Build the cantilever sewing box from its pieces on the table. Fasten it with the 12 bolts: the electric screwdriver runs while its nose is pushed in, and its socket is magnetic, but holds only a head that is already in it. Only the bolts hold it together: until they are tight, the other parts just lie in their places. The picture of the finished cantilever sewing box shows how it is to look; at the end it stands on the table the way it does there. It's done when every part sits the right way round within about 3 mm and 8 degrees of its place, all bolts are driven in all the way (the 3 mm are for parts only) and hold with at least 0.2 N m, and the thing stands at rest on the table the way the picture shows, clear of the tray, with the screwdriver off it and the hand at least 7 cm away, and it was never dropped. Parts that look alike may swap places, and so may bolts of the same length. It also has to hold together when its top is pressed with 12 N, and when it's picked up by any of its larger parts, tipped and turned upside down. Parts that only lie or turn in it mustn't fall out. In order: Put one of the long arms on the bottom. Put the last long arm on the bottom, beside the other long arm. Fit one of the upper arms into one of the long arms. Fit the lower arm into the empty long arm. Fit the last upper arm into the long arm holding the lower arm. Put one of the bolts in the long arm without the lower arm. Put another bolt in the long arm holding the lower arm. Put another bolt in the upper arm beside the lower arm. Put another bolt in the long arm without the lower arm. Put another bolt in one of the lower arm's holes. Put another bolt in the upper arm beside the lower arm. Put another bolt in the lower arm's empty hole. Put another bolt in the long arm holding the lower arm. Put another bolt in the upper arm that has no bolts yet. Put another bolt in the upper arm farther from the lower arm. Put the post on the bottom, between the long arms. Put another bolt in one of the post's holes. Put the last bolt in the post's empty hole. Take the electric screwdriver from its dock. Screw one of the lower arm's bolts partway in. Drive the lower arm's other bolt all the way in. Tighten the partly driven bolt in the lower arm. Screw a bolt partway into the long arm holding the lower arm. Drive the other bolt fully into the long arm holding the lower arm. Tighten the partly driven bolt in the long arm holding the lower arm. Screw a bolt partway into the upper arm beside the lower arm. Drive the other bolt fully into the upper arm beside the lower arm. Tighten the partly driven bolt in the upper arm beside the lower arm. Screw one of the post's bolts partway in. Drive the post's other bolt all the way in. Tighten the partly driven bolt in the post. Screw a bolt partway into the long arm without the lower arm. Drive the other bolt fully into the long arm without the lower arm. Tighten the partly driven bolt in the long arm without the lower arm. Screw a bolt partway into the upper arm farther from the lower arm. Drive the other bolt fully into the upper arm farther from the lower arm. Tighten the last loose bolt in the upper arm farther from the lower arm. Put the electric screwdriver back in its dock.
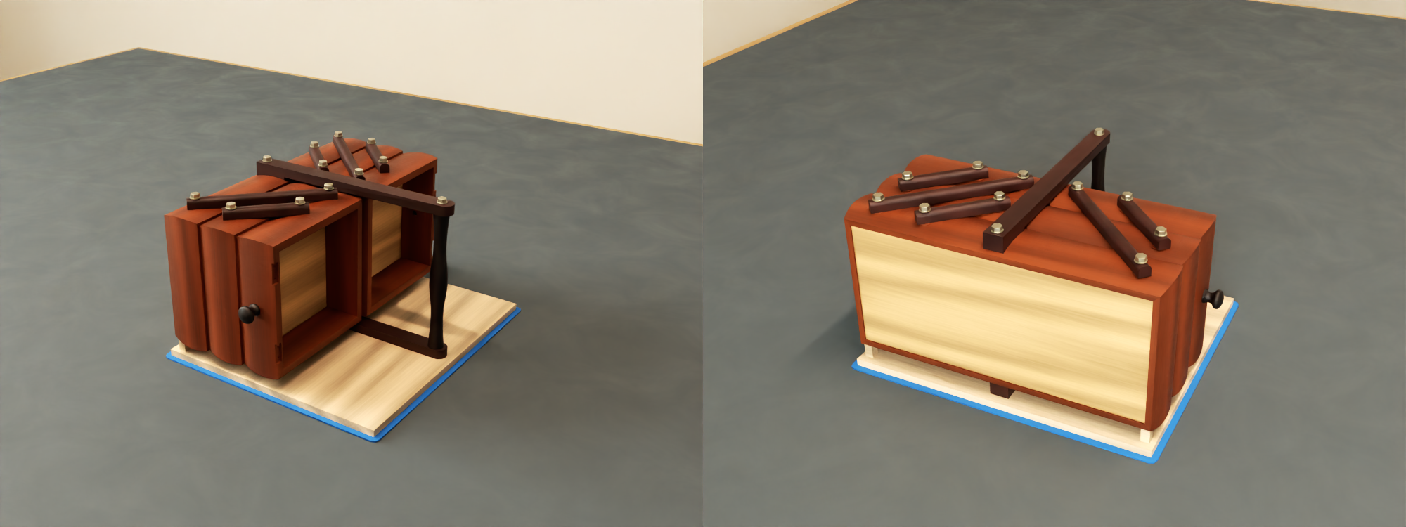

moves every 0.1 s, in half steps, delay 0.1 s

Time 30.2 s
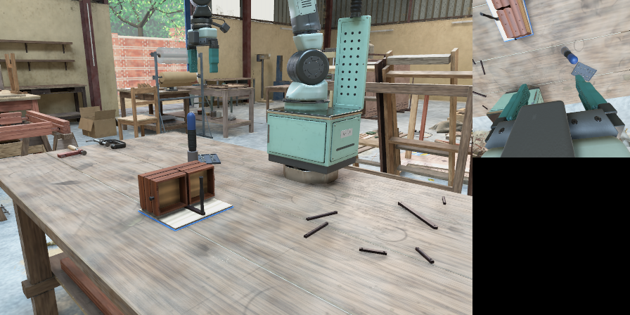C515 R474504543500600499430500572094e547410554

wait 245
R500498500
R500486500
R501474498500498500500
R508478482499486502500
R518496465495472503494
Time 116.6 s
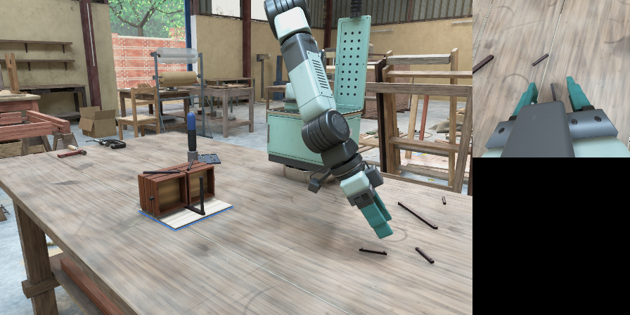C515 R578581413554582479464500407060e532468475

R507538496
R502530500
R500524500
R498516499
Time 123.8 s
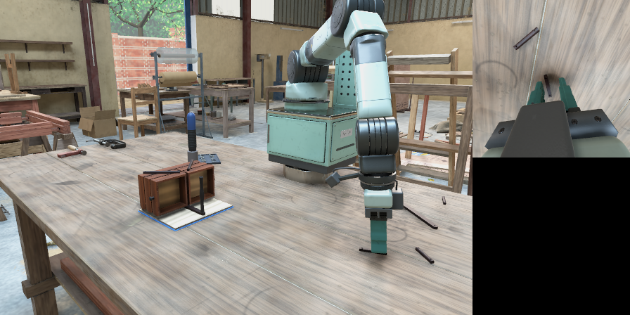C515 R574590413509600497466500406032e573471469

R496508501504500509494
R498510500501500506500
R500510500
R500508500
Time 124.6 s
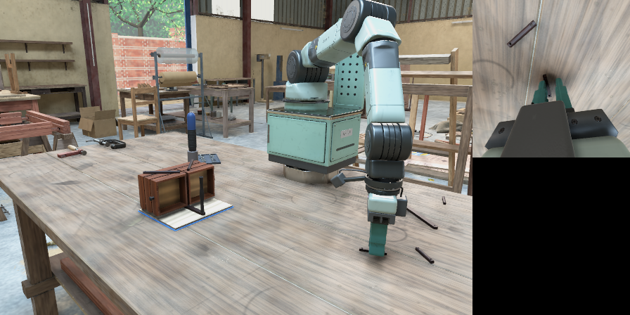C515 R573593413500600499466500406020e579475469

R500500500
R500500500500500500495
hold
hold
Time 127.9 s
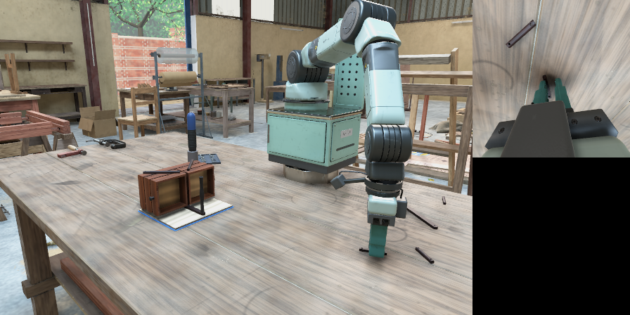C515 R573594413500600499466500406018e579476469

R504504507
R504506509
R504506509
R502504508
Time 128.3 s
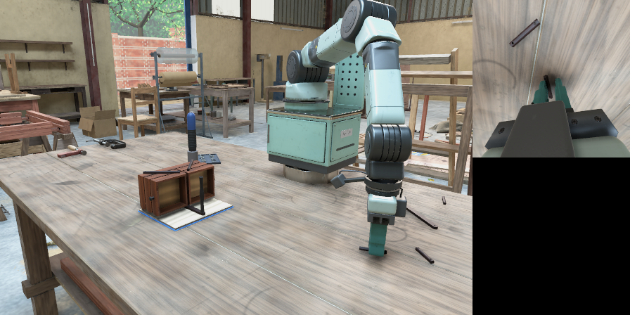C515 R574594415500600500466500406018e579475469

R501500506
R501498504
R500492502
R500490500
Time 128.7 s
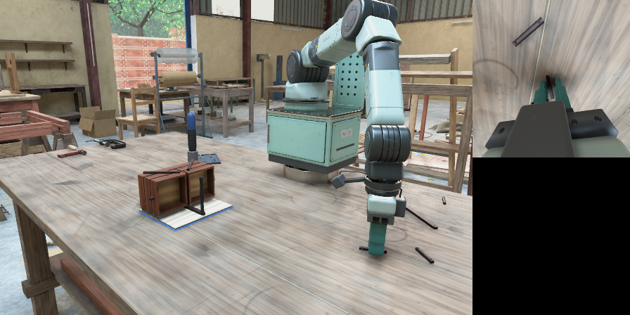C515 R574594416500600499466500406018e579474470

R499490496
R498494492
R498496490
R497500495
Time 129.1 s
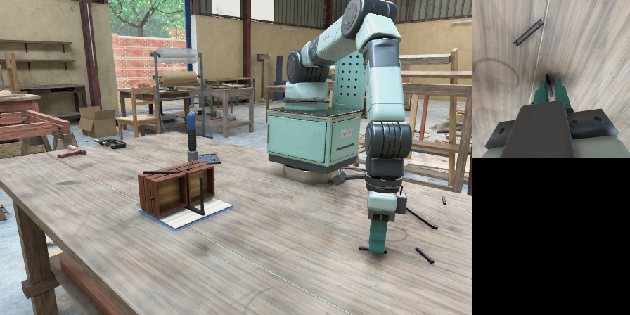C515 R574592415500600499466499406018e579473470

hold
hold
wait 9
R500502500
R500504502
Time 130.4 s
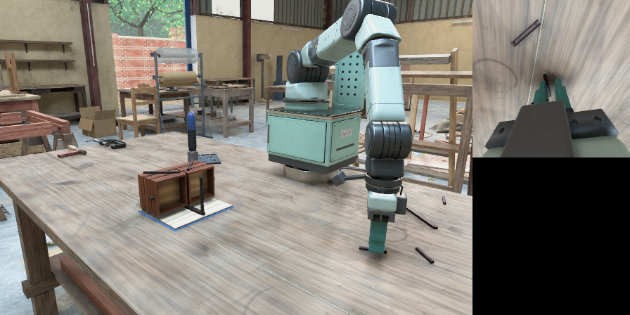C515 R574592415500600499466500406018e579474470

R500504502500498500500
R500504502500496500500
R500504500
R500506502
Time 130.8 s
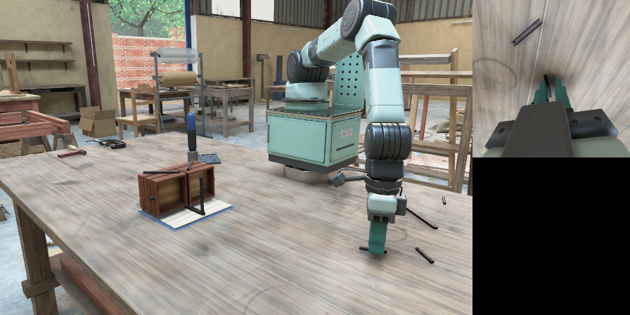C515 R574593415500600499467500405018e579474470

R501504504
R502504508
R502504510
R503504512
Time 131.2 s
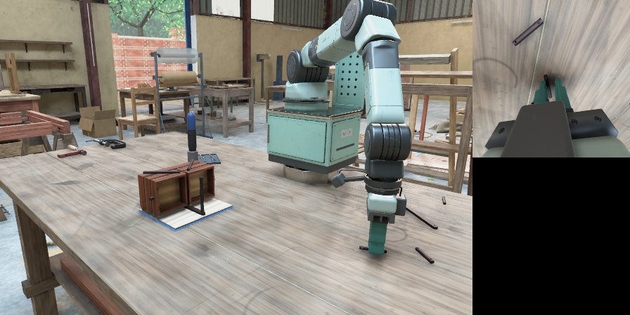C515 R574594416500600499468499405018e579474470

R502504510
R504502507
R504500507
R504498509
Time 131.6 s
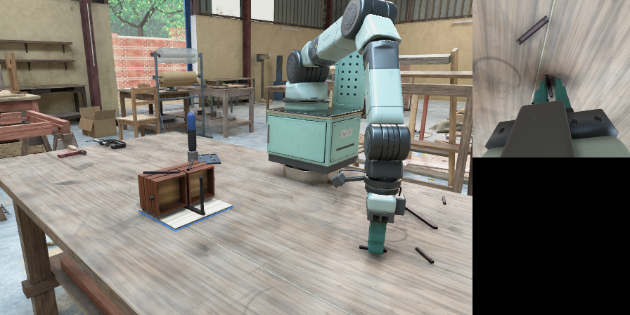C515 R575594418500600499467500405018e579473470

hold
hold
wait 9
R500502500
R500504500
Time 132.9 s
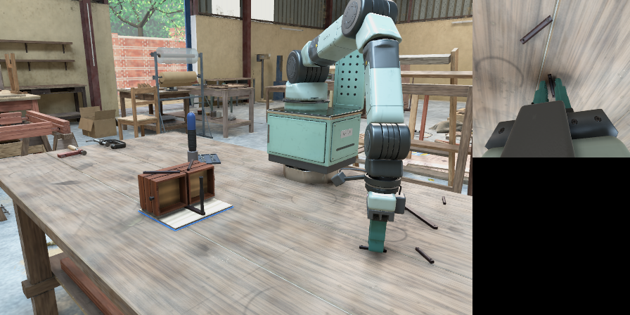C515 R575594419500600499467500405018e580472470

R500506500
R500506500
hold
R500502500
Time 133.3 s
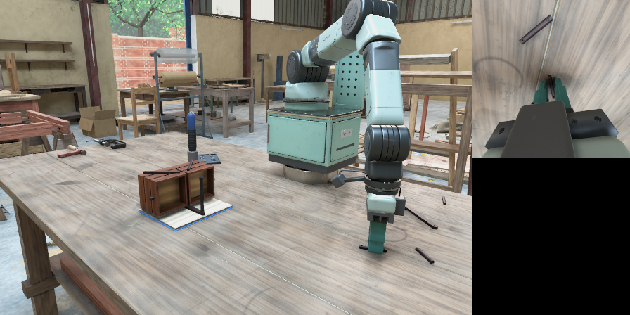C515 R575595419500600499467500405018e580473470

R500500500500500500494
hold
R500500500
hold
R500500500500500500496
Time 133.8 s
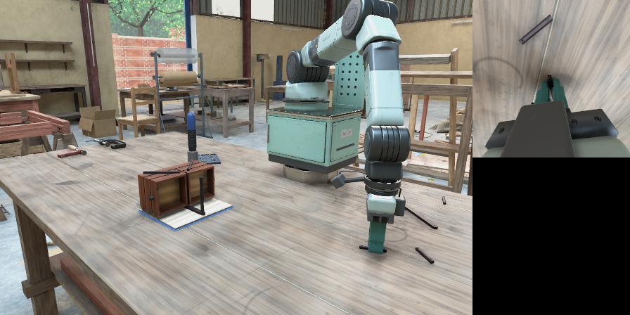C515 R575595419500600499467500405012e580473470

hold
R500500500500500500497
hold
hold
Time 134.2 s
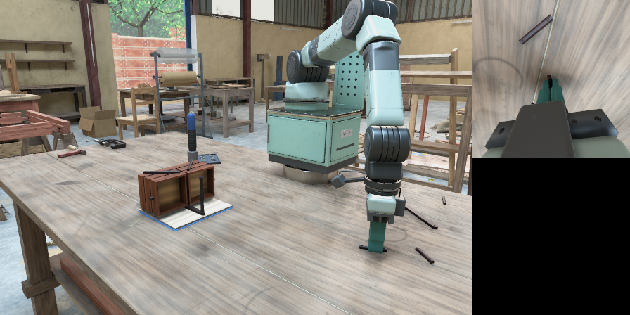C515 R575595419500600499467500405007e580473470

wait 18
R500498500
R500488500
R498474500
R488458501500498500500
R474448504
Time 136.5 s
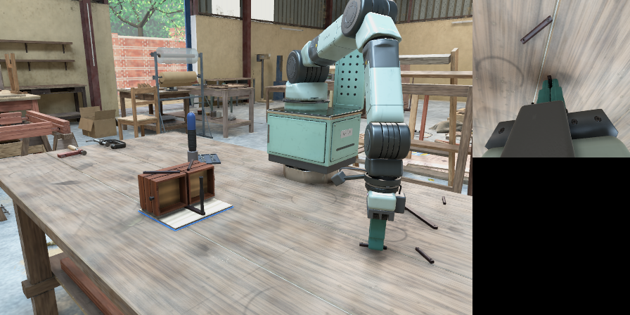C515 R575593419500600499467499405007e579471471

R444450507502496500500
R418462511502494500500
R401472516500492500500e440470506
R399476518500492500500
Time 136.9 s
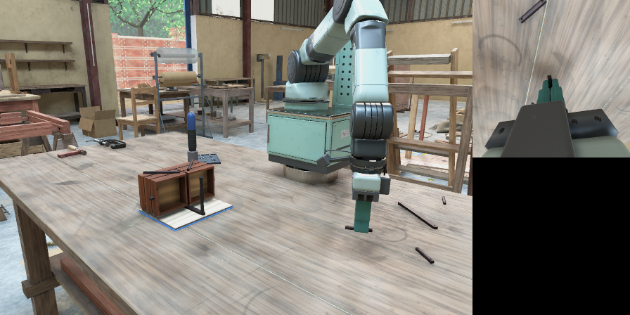C515 R564583420501600500470500405007e572463473

R401476518500492500500
R396476521500492500500
R399476524500492500500
R403478525500492500500
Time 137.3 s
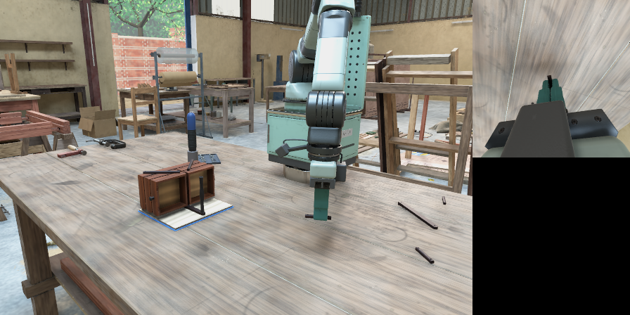C515 R543578424501600499476499403007e558457475

R404476527500492500500e445482517
R400478530500494500500
R403478534500494500500
R404478536500492500500
